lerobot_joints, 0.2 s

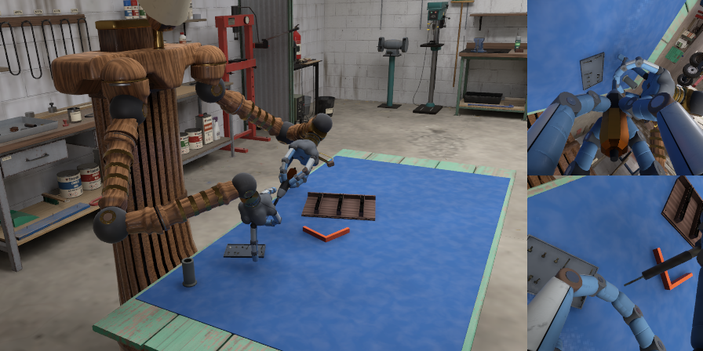R joints 65 53 -95 119 84 -76 41, 520 -67 113, -11 63 -77, 98 17 0, 0, tips 0 -7 162, 138 0 165, 0 6 162, -137 0 164. L joints 64 55 -82 118 101 -78 -152, 541 78 237, -14 -77 -62, 94 -30 16, 25, tips 0 21 179, 22 0 178, 0 -24 179, -21 0 178. Torso joints 318. Base. Camera 1338 -1448 866, -48 81 -33, 87 50 -3
{"right_j1.pos": 64.9, "right_j2.pos": 52.6, "right_j3.pos": -95.3, "right_j4.pos": 118.8, "right_j5.pos": 84.0, "right_j6.pos": -76.2, "right_j7.pos": 41.0, "right_grip.pos": 0, "right_thumb_x.pos": 0.0, "right_thumb_y.pos": -7.4, "right_thumb_z.pos": 162.2, "right_index_x.pos": 137.7, "right_index_y.pos": 0.0, "right_index_z.pos": 164.5, "right_middle_x.pos": 0.3, "right_middle_y.pos": 6.5, "right_middle_z.pos": 161.9, "right_ring_x.pos": -137.4, "right_ring_y.pos": 0.0, "right_ring_z.pos": 164.5, "left_j1.pos": 63.6, "left_j2.pos": 54.8, "left_j3.pos": -82.4, "left_j4.pos": 118.2, "left_j5.pos": 100.7, "left_j6.pos": -78.4, "left_j7.pos": -152.3, "left_grip.pos": 13, "left_thumb_x.pos": 0.0, "left_thumb_y.pos": 20.6, "left_thumb_z.pos": 179.2, "left_index_x.pos": 22.3, "left_index_y.pos": -0.1, "left_index_z.pos": 178.2, "left_middle_x.pos": 0.1, "left_middle_y.pos": -23.6, "left_middle_z.pos": 179.1, "left_ring_x.pos": -21.4, "left_ring_y.pos": -0.4, "left_ring_z.pos": 178.4, "t1.pos": 317.7, "forward.pos": 0.0, "left.pos": 0.0, "turn_left.pos": 0.0}

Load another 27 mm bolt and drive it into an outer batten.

{"right_j1.pos": 66.1, "right_j2.pos": 52.8, "right_j3.pos": -95.3, "right_j4.pos": 119.4, "right_j5.pos": 84.5, "right_j6.pos": -76.7, "right_j7.pos": 40.6, "right_grip.pos": 0, "right_thumb_x.pos": 0.0, "right_thumb_y.pos": -11.4, "right_thumb_z.pos": 162.2, "right_index_x.pos": 140.7, "right_index_y.pos": 0.0, "right_index_z.pos": 161.5, "right_middle_x.pos": 0.3, "right_middle_y.pos": 10.5, "right_middle_z.pos": 161.9, "right_ring_x.pos": -141.4, "right_ring_y.pos": 0.0, "right_ring_z.pos": 161.5, "left_j1.pos": 63.8, "left_j2.pos": 55.3, "left_j3.pos": -81.5, "left_j4.pos": 117.6, "left_j5.pos": 101.8, "left_j6.pos": -79.1, "left_j7.pos": -152.8, "left_grip.pos": 5, "left_thumb_x.pos": 0.0, "left_thumb_y.pos": -5.5, "left_thumb_z.pos": 163.2, "left_index_x.pos": -8.7, "left_index_y.pos": 1.0, "left_index_z.pos": 159.0, "left_middle_x.pos": -0.9, "left_middle_y.pos": 13.5, "left_middle_z.pos": 154.2, "left_ring_x.pos": 9.8, "left_ring_y.pos": 0.3, "left_ring_z.pos": 158.2, "t1.pos": 317.9, "forward.pos": 0.0, "left.pos": 0.1, "turn_left.pos": 0.0}
